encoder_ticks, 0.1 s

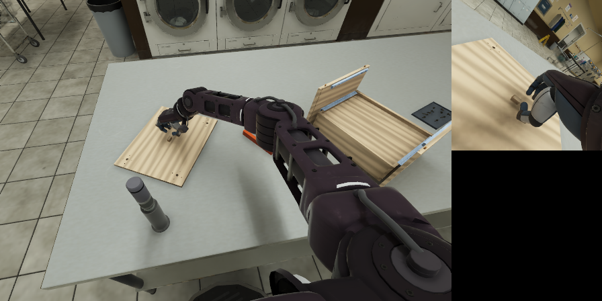R joints 70 24 -85 51 97 -36 -29, 656 -81 30, 8 7 -99, 70 70 10, 9, tips 14 24 90, 15 55 91, 5 37 62, -8 33 55, -18 33 50. Torso joints 614. Base. Head -26 51. Camera 120 -35 569, 56 -27 -78, -44 -90 0
2844,2321,1081,2629,3155,1639,1719,9,14,24,90,15,55,91,5,37,62,-8,33,55,-18,33,50,614,0,0,2048,1754,2633

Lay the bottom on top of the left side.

2845,2322,1079,2633,3152,1641,1725,9,14,24,90,14,55,91,5,37,63,-8,33,55,-17,33,50,614,0,0,2048,1756,2633
